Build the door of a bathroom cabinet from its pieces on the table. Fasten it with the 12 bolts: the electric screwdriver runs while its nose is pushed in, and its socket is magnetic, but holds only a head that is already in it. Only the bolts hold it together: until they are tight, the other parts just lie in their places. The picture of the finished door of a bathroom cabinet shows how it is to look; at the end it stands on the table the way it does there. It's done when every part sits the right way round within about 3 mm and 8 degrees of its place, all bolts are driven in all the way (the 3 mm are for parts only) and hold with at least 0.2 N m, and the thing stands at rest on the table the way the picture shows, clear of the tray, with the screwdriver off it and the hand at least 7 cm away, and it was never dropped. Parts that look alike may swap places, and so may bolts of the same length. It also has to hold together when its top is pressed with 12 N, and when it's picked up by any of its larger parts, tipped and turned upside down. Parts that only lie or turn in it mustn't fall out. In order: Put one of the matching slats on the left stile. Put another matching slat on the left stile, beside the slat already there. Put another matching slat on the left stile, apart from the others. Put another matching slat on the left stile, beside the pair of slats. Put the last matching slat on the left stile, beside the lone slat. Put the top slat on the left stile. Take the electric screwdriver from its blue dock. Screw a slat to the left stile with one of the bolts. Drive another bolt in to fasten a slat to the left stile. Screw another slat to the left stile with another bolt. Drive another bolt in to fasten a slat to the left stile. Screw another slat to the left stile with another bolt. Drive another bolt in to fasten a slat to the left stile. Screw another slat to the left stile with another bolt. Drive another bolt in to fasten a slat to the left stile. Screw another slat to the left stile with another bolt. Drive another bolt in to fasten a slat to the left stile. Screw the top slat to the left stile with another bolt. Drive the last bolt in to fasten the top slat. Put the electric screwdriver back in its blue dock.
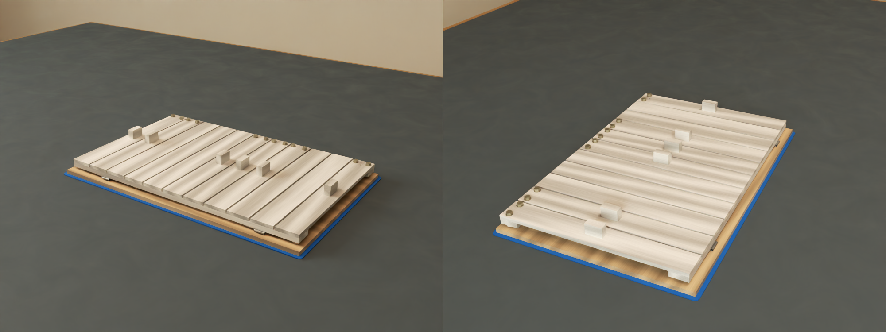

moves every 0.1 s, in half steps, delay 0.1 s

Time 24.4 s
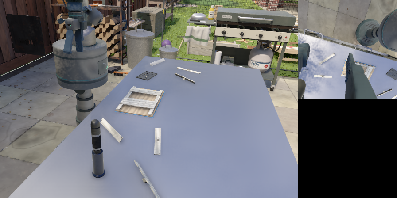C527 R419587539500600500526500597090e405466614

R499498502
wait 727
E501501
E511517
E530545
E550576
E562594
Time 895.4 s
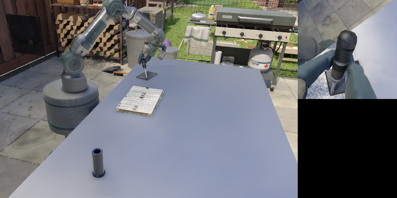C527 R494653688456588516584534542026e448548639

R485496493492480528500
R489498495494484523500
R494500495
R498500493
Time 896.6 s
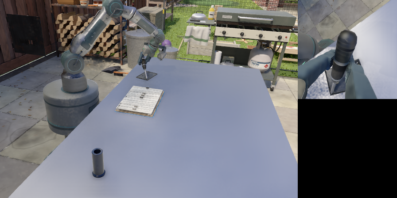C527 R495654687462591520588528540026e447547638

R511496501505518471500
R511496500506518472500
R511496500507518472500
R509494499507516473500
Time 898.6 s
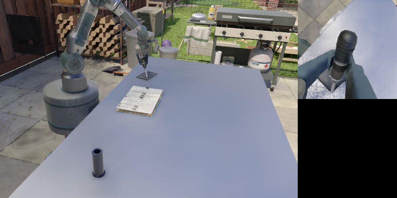C527 R500649687512594533598483513026e425532629

R493474507
R494478505
hold
hold
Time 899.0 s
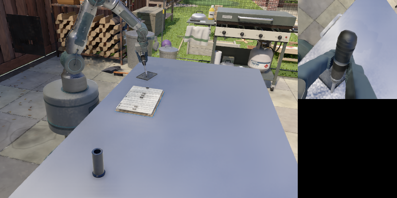C527 R499645689512594533598483513026e423531628

hold
hold
hold
hold
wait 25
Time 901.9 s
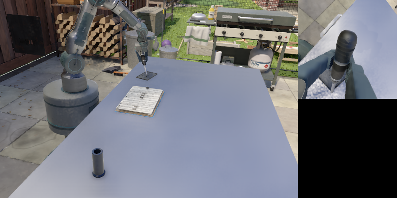C527 R499645689512594533598483513026e423531628

hold
hold
hold
hold
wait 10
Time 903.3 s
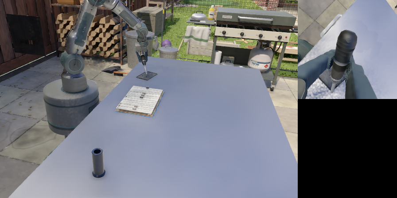C527 R499645689512594533598483513026e423531628

hold
hold
hold
hold
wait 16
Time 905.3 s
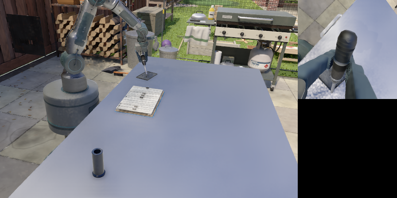C527 R499645689512594533598483513026e423531628

hold
hold
hold
hold
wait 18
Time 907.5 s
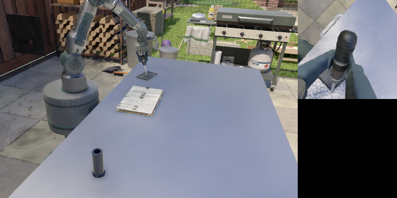C527 R499645689512594533598483513026e423531628

hold
hold
hold
hold
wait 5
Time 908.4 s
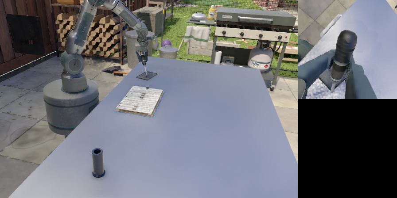C527 R499645689512594533598483513026e423531628

hold
hold
hold
hold
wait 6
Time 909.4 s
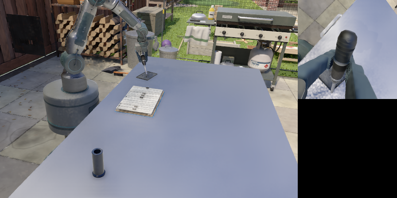C527 R499645689512594533598483513026e423531628

hold
hold
hold
hold
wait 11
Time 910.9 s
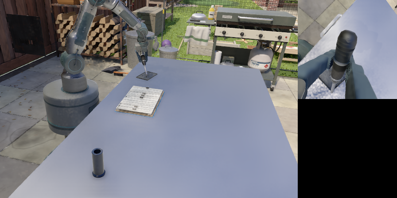C527 R499645689512594533598483513026e423531628

hold
hold
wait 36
R498492498
R498484496504502500500
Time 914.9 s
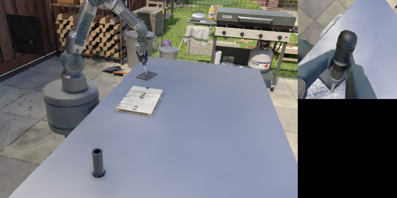C527 R499645689512594533598483513026e423531628

R499472488508502501500
R497458466516504503500
R494450441522506506500
R491448421526508506500
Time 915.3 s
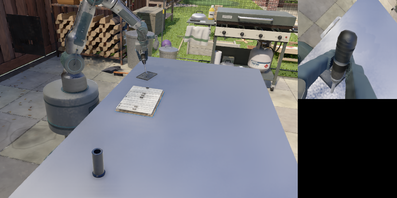C527 R499641686511592538598484510026e421529625

R487454413526508505500
R484460409524508505500
R481464407524508505500
R481468404524508504500
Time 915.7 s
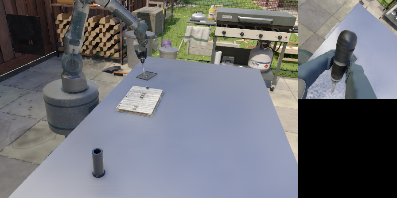C527 R497632669511583555599486502026e413526614

R480472400522506504500
R478476402522506504500
R477480403520506505500
R478480401520506505500
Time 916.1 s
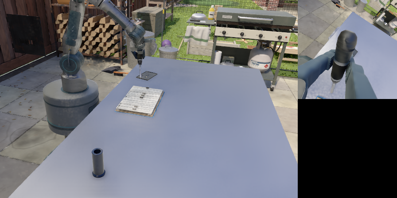C527 R493626649512573568599489494026e408524608

R478482399520506503500
R477480401522506502500
R478480404522506504500
R476482402522506504500
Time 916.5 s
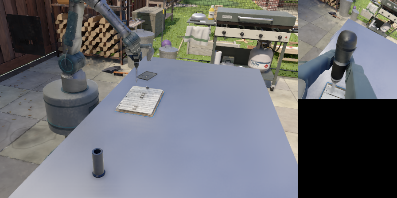C527 R489622629515561578599491487026e408525602

R474488400523506503500
R473492399523506503500
R475494399523506503500
R478496402525506502500
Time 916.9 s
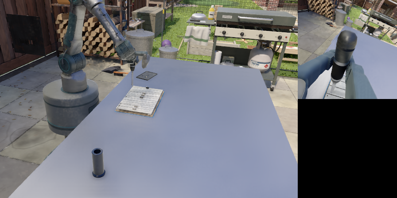C527 R485619608519548586598495481026e412527592

R481500410525506502500
R483506426523504501500
R483510442518504500500
R488514466513502501500
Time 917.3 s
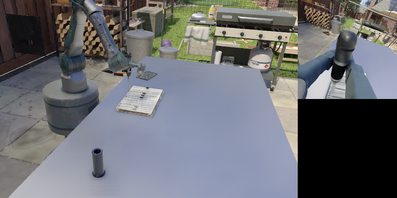C527 R481619589523532592597499476026e418532578

R490514486507502502500
R496508499502500501500
hold
hold
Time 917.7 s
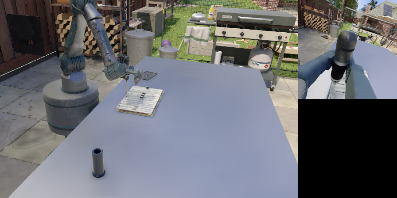C527 R479622584525526593597500474026e420535571

hold
hold
hold
hold
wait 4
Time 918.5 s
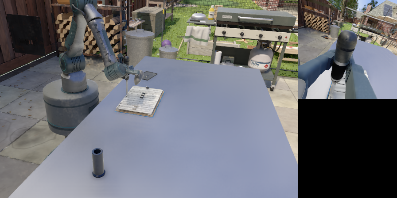C527 R479622584524526593597500475026e421535571

hold
hold
hold
hold
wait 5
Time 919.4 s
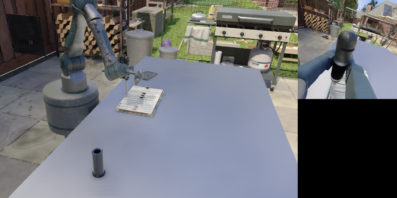C527 R479622584524526593597500475026e421535571

hold
hold
hold
hold
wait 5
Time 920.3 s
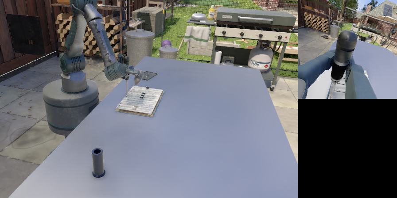C527 R479622584524526593597500475026e421535571

hold
hold
hold
hold
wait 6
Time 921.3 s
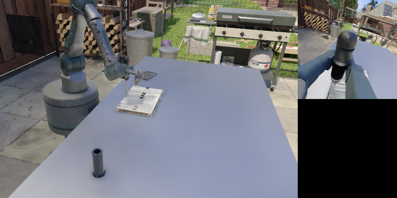C527 R479622584524526593597500475026e421535571

hold
hold
hold
hold
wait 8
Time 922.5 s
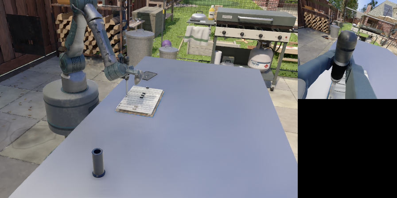C527 R479622584524526593597500475026e421535571

hold
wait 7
R499498504
R502500506
hold
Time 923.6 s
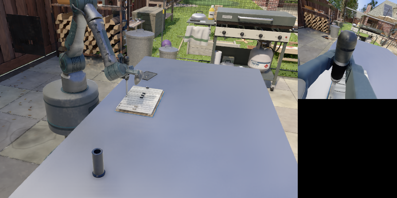C527 R479622584524526593597500475026e421535571

hold
hold
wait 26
R499500504
R499504504
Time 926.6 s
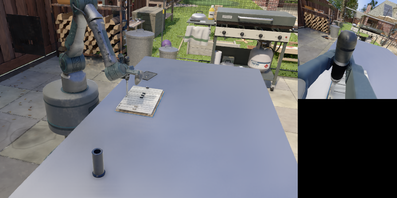C527 R480623585524526593597500475026e421535571

R499506504
R499504502
hold
hold
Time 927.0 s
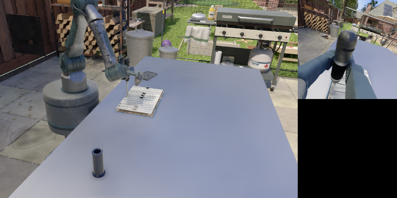C527 R480624585524526593597500475026e422536571

R498496501
hold
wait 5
R499498502
R499500502
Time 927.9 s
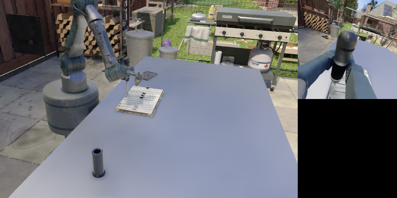C527 R480624585524526593597500475026e422536571

R499504502
R499506502
R499506502
R499508502
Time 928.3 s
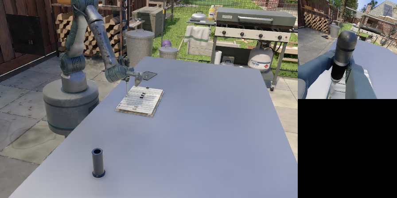C527 R480625585524526593597500475026e422536570

R499508502
R499506502
hold
hold
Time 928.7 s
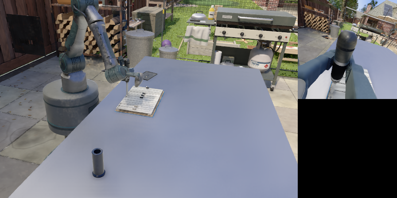C527 R480626585524526593597501475026e423536570

R499504504
hold
R499506502
R499504502
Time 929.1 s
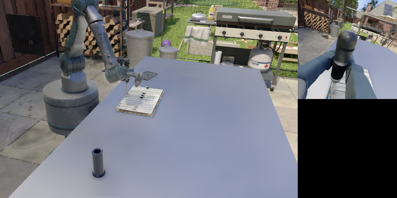C527 R480626585524526593597501475026e423536570

hold
R499506504
hold
hold
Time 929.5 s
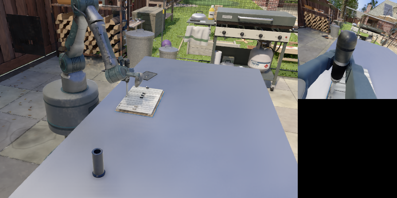C527 R480626585524526593597501475026e423537570

hold
hold
R497506503
hold
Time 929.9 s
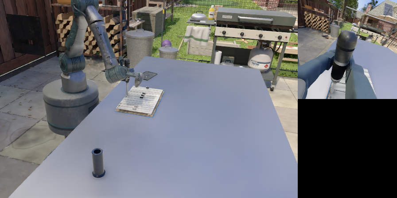C527 R480626585524526593597501475026e423537570

hold
R499506504
hold
hold
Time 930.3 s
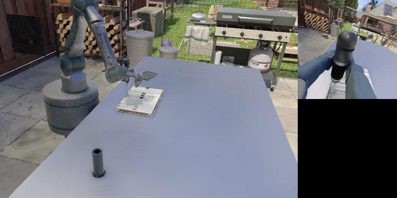C527 R480626585524526593597500475026e423537570

hold
hold
hold
hold
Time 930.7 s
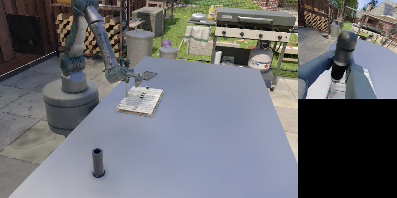C527 R480626585524527593597500475026e423537570

R499506504
hold
hold
R499506502
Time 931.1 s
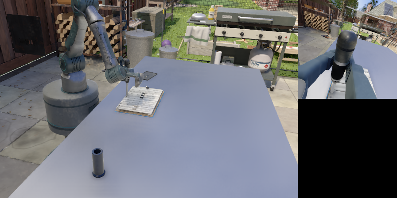C527 R480627585524527593597500475026e423537570

hold
R499506502
R499508502
hold
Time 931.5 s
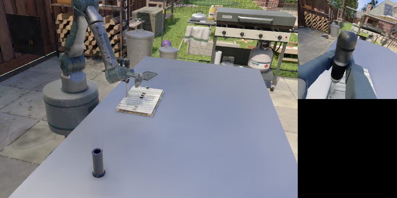C527 R480627585524526593597501475026e423537569

hold
hold
hold
hold
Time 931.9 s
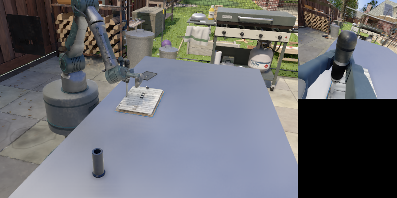C527 R480627585524526593597501475026e423537569

R499506502
hold
hold
hold
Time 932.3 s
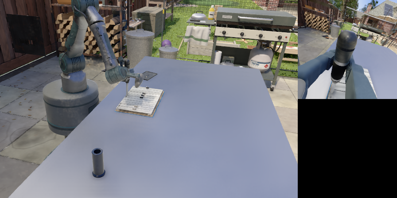C527 R480627585524526594597501475026e423537569

hold
hold
hold
hold
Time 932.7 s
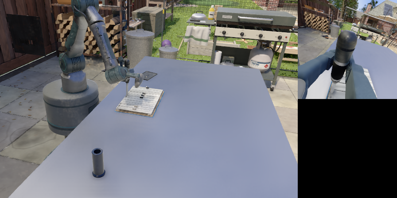C527 R480627585524526593597501475026e423537569

hold
hold
hold
hold
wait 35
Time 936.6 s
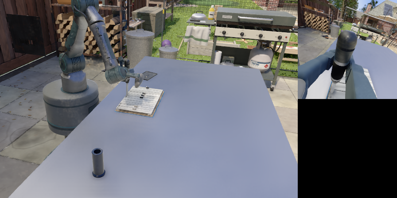C527 R480627585524526593597501475026e423537569

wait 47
R499504502
R499498502
R499494502
R499490502
R497488503
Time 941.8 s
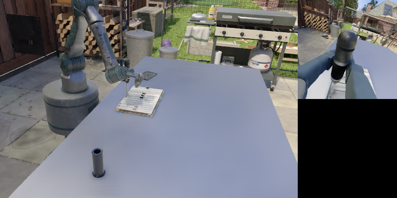C527 R480626585524526593597501475026e423537570

R497486503
R497478503
R499476502
R499474504499498498500
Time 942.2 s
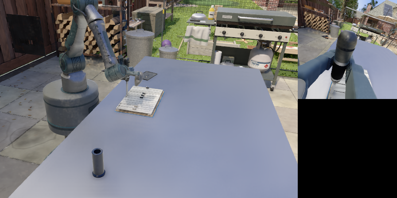C527 R479624585525526593597500475026e421536571

R497476511497496497500
R492480531494492493500
R487482557489486488500
R485484583486482484500
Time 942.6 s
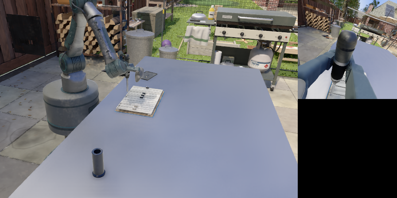C527 R479620587522527594597497477026e419533575

R484488604485478482500
R486494614484478479500
R489496614485478478500
R489498612487480479500
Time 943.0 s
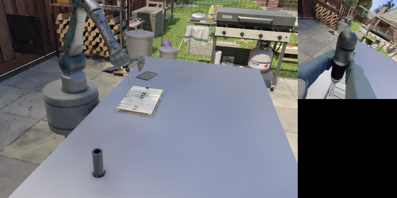C527 R476618607513535593598483493026e415528588

R488500607488480481500
R485502607489480480500
R487506610490482479500
R488510613490482478500
